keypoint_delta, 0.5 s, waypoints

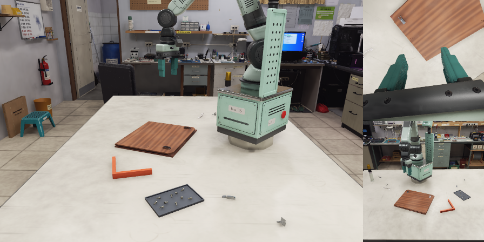R -57 199 1212, 0 100 0, -72 0 -70, 60. Camera 487, 0 33 94, 100 -1 0

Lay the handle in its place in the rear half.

R576586653499499501499499501
